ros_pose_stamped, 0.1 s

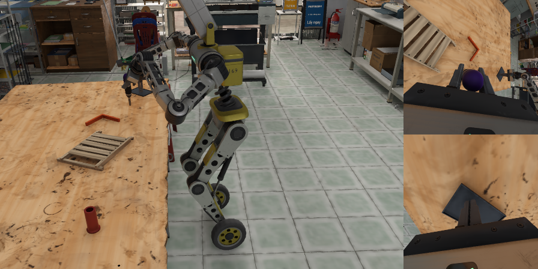R 374 -517 790, 0 1 -100, 100 1 0, 2. L 458 81 1059, 46 -55 -69, -26 -83 49, 32. Base. Camera 433 1784 1664, -17 -87 -47, -98 20 -2
right_pose: {position: {x: 0.3737, y: -0.5172, z: 0.7904}, orientation: {x: -0.702, y: -0.712, z: -0.004, w: 0.001}}
right_gripper: {position: 0.0018}
left_pose: {position: {x: 0.4577, y: 0.0812, z: 1.0594}, orientation: {x: 0.919, y: -0.057, z: 0.270, w: 0.283}}
left_gripper: {position: 0.0315}
base: {forward: 0.0000, left: 0.0000, turn_left: 0.000}

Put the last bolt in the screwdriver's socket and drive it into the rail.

right_pose: {position: {x: 0.3768, y: -0.4997, z: 0.8074}, orientation: {x: -0.658, y: -0.753, z: -0.017, w: 0.013}}
right_gripper: {position: 0.0028}
left_pose: {position: {x: 0.4573, y: 0.0813, z: 1.0604}, orientation: {x: 0.918, y: -0.057, z: 0.271, w: 0.284}}
left_gripper: {position: 0.0003}
